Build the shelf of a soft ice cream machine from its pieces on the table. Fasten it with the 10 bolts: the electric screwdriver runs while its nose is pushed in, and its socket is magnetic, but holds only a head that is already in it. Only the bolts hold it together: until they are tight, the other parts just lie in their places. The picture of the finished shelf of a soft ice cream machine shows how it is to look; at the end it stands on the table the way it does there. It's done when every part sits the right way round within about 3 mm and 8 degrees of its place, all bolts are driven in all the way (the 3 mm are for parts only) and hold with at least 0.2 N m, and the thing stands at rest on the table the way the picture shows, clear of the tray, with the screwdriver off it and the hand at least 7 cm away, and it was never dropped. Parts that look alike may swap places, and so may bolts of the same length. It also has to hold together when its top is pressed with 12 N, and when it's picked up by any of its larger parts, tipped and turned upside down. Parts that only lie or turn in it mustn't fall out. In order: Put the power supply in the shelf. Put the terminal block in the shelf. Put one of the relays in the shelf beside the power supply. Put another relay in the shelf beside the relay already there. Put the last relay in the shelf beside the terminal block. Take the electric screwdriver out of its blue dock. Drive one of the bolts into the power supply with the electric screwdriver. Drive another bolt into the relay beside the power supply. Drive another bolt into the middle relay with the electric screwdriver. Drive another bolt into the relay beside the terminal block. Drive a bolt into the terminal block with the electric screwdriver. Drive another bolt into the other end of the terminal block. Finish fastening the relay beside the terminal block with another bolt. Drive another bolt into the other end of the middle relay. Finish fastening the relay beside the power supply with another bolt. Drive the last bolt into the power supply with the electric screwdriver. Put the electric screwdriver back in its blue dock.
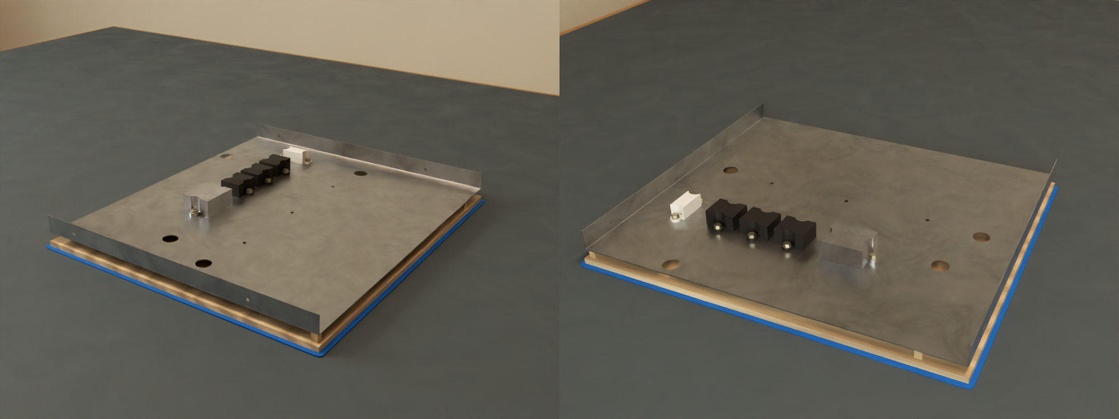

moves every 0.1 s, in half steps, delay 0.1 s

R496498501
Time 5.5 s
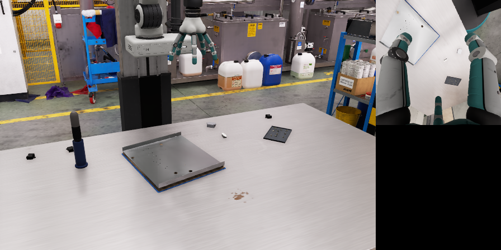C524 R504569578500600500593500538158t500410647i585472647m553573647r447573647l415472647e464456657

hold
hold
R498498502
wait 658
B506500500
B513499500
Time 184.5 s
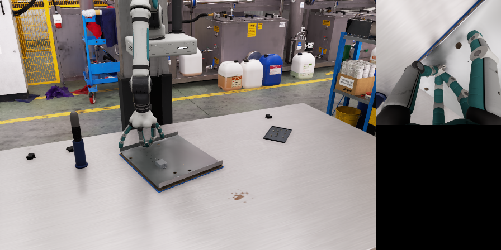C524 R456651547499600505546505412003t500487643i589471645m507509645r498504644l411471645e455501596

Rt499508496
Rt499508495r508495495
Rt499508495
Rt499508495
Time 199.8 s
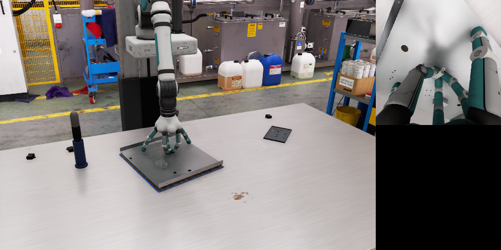C524 R481655542500600500534500406012t500490646i595469643m508512646r491514646l406469642e470506596

Ri499500500r504491495
Ri498501501
Ri497501501m495488493
hold
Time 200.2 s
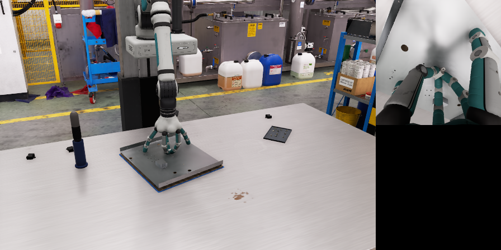C524 R481655542500600500534500406012t500490646i592470644m508512646r491514646l410471645e470506596

Ri497501501m496488493
Rt500514491
hold
hold
hold
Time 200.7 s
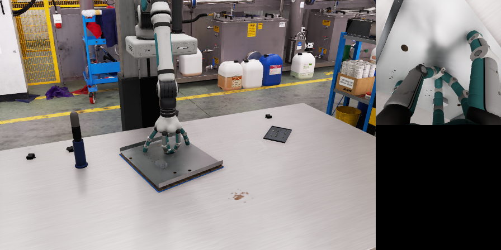C524 R481655542500600500534500406012t500490646i589471645m508512646r491514646l410471645e470506596

Rr503490495
R500494502m496487493
R500486502
R498476502
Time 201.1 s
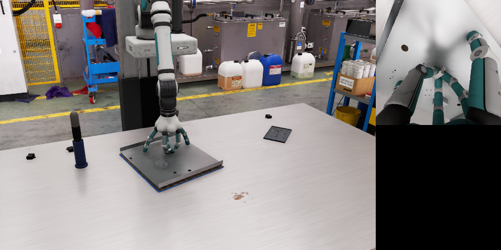C524 R481655542500600500534500406012t500490646i589471645m508512646r491513646l410471645e470506596

R492466503
R477454508500496500500
R458452514502492500500
R434462516502486500500
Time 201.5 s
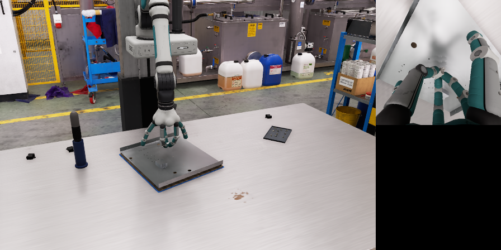C524 R478647543500600500536500407012t500490646i589471645m508512646r491513646l410471645e468500598

R418480519504484499500
R418504519504484499500
R428526517504486499500m497487493
R449538513502490500500
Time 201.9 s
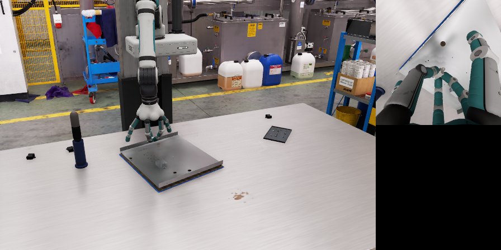C524 R460646548501600503548502412012t500490646i589471645m508512646r491513646l410471645e457496599

R471538509500494500500
R489524504
R496512501
hold
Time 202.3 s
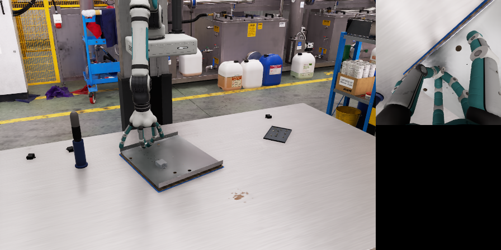C524 R456652548501600503550502413012t500489646i589471645m509512646r491513646l410471645e455500597

R498500502
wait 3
Rr502490495
hold
hold
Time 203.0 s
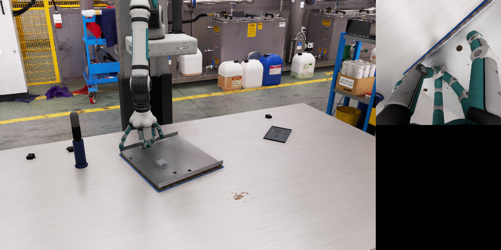C524 R456652548501600503550502413012t500489646i589471645m509512646r490513645l410471645e455500596

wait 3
Rm497487493
Rt501514491
Rt501514491
R496500503500502500500t501514491
R492504503t501514491
R493508505500502500500r502491496
R495510505500502500500
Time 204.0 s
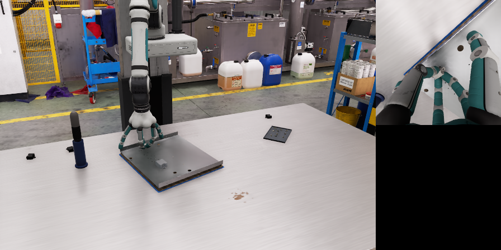C524 R455653548500600503549502413012t500489646i589471645m509512646r490513645l411473646e455501596

R497510505500502500500
R497508505
R497504505
Rm498487494
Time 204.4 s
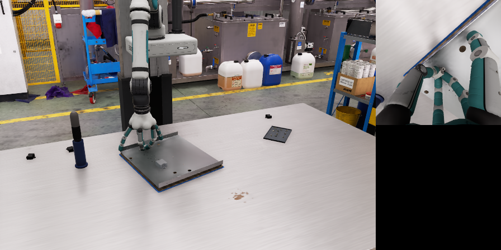C524 R455654548500600502550502413012t500489646i589471645m509512646r490513646l411476646e455502596

hold
hold
Rt501514491m497487493
Rt501514491
R497500507t501514491
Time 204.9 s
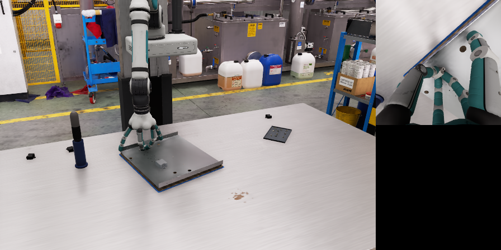C524 R455654548500600502550502413012t500489646i589471645m509512646r490513646l411476646e455502596

Rt501514492
Rt501514492
Rt501514492
R497502507t501515491
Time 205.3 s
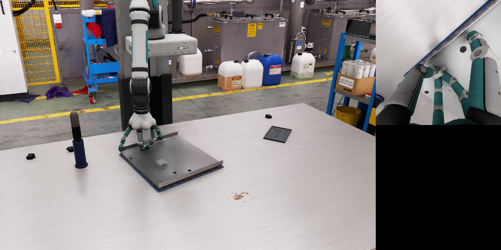C524 R455654549500600502550502413012t500489646i589471645m509512646r491513646l411476646e454502596

Rt501515491
Rt501515491m498487494
R497500505t501515491r501491496
Rt501515491
Rt501515491
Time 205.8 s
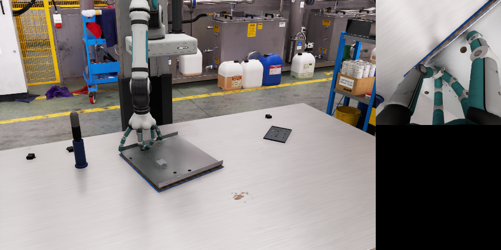C524 R455654549500600502550502413012t500489646i589471645m509511646r491513646l411477646e454502596

Rt501511494m498491495r501494497l500496499
Rt500503499m499497499r500498500l500499500
Rt500499500m501500500r500501500l499500500
Rm501501500r499501500l500499500
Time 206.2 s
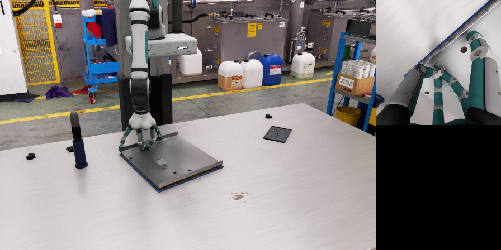C524 R455654549500600503550502413014t500487647i589471645m509512647r490514646l411479646e454502596

R499498504t500500499
Rt500500499m501501500r499501500
Rt500497500m503503500r497503500
Rt500490499i509497495m505506500r495506500l490492495
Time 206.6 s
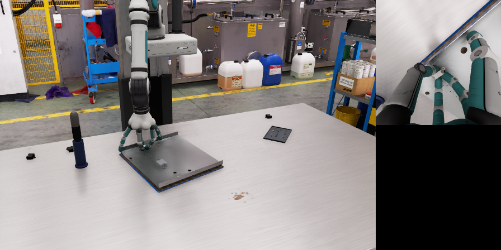C524 R455654549500600503549502413017t500486647i589471645m510514647r489515646l411480646e454502596

Rt500491500i516495491m504505500l489490493
Ri516495491m501503500r497503501l478486484
Rt500499500i514495490r499501501l479484484
Ri509497493r501499501l485485487
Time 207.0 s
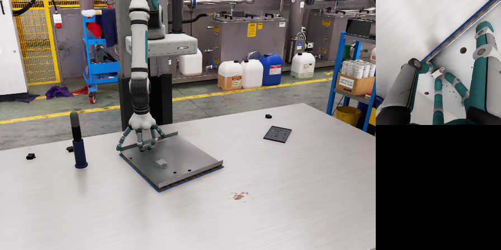C524 R455655549500600503549502413031t500477646i607465635m513518646r485520646l393468635e454502596

R500494500l492494493
Ri504499496r501498500l498499498
Rl500502501
R500494500l500501500
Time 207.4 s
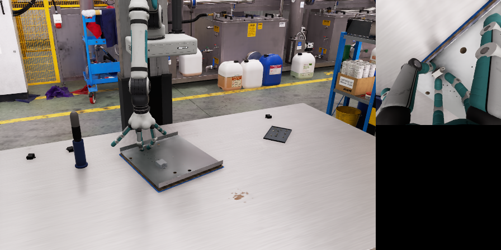C524 R455654549500600503549502413029t500478646i611464631m513519646r486519647l388462629e454502596

R500490500
R500482500
R500472500t500497500m502502500r499502500
R497462496t500494500m504505500r497505500
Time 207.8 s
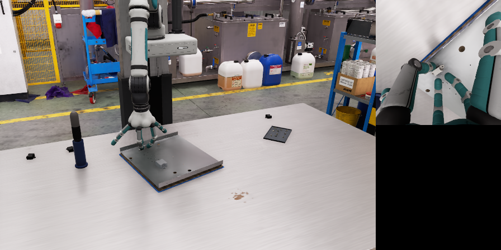C524 R455651549500600503549502413030t500477646i612464629m513519646r486518647l387463629e454499597

R495458493t500491500m506507500r495507500
R495464493t500490500m506509500r494509500
R497472492
Rm503504500
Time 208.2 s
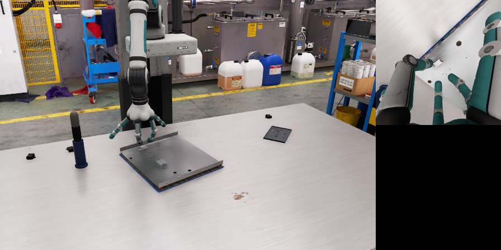C524 R454644547500600503549502413049t500467646i612464629m519526646r481526647l387463629e454495600

hold
hold
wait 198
Rr500499500
R498498502500506500500t500503500m498497500r502497500
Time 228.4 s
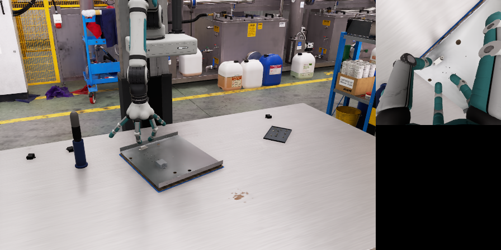C524 R454643547500600503549502413055t500465646i612464629m521529646r479529647l387463629e454494600

R498498502500514500500t500507500m496495500r504494500
R498498502500530500500t500510500m494492500r506492500
R499498504500546500500t500511500m493491500r507491500
R499498506500558500500t500504499m498497499r503496499l501501501
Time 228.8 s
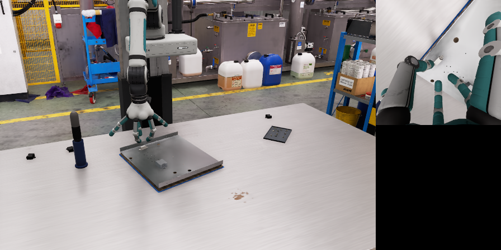C524 R454643547501600503529502404036t500475646i612464629m516522647r485521647l387463629e453494600

R499498506500564500500t500515493i496501504m492488494r509488493l504502504
R499498504500566500500t500526484i494502505m486480487r515480486l506502505
R499498504500566500500t500529480i494502505m483477483r517477482l506502505
R501498506500566500500t500518487i494502505m488484488r511484488l506502505
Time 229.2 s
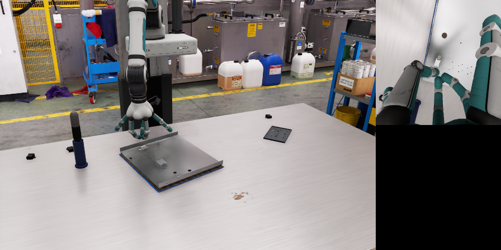C524 R454643548502600502487503401000t500495636i608465633m507508639r495507639l391465633e453494600

R501498506500564500500t500507496i494502505m492492494r508491494l506502505
R501498506502564500500t500503500i494502504m495495497r506495497l506502504
R499500506502566500500t500482510i508497493m506511507r493511507l492497493
R499500508500566502500t500485508m506511507
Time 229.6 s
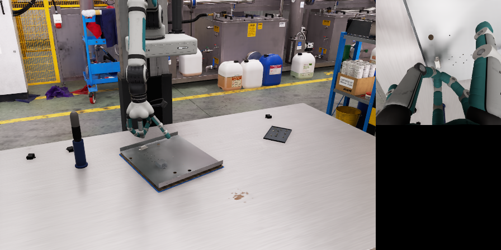C524 R455643549503600502442503418000t500495638i602467638m507506640r494506640l398467638e453493601

R499498508500566502500l491497493
R499496508500566500500t500496502l496499497
R499498506500566500500r499502501
R501498506500566502500
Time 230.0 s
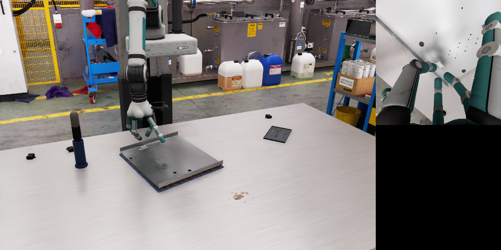C524 R455643550503600501408503461024t500480646i612463630m512516646r488516646l387463629e453492601

R501498506500566502500t500499501
R501498506500566500500
R499498504500566500500
R499496504500566502500
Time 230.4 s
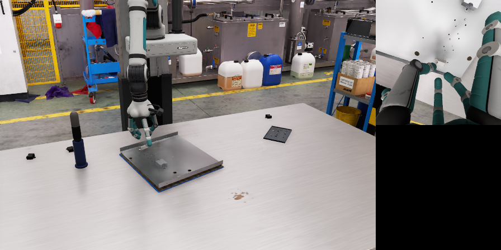C524 R455643551503600500400503504025t500479647i612463630m512516647r488516646l387463629e453492601

R499496506500566502500
R501498506500566502500
R501498508500566502500
R501498508500564502500
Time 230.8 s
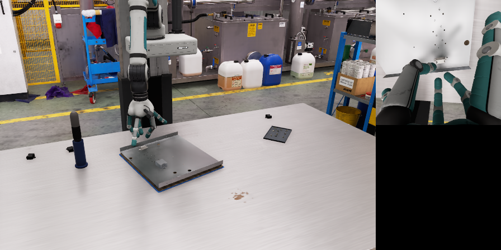C524 R455642552501600500417501556025t500479647i612463630m512516647r488516646l387463629e454491602

R499496506500560502500
R499498504500550500500
R499498504500534500500
R499498504500518500500
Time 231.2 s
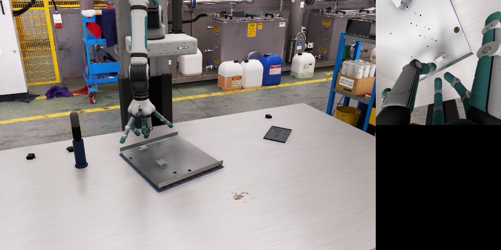C524 R455642553500600500443500582025t500479647i612463630m512516647r488516646l387463629e454491602

R500498502
hold
hold
hold
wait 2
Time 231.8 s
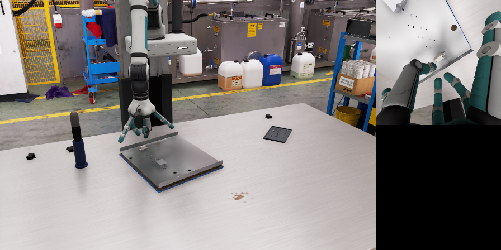C524 R455642553500600500445500583025t500479647i612463630m512516647r488516646l387463629e454491602

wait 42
R498504498498500498500
R495512495495500493500
R492524491492500487500
R490536488489502486500
R492540489490502490500
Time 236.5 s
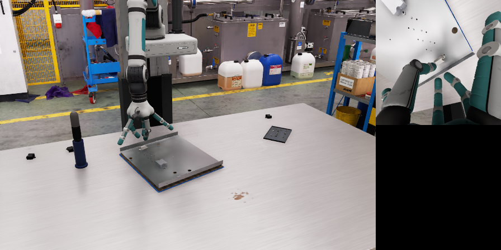C524 R455645551505600497445506583025t500479647i612463630m512517647r488516646l387463629e452493601

R497536494495500493500
R500524498
R500514500
R500508502
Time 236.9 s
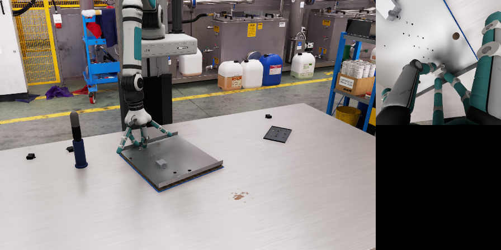C524 R454653549511599493446512583025t500479647i612463630m512517647r488516646l387463629e449499598

R502506502
Rm500502501
hold
Rm500503501
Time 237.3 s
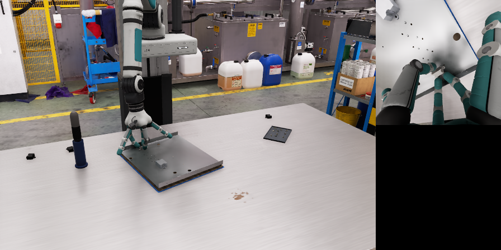C524 R454654549510599492446512583024t500479647i612463630m512515646r488516646l387463629e449500597

hold
hold
Rt500501500
Rt500505500m498498501r502497501
Rt500505500m497497501r503497501
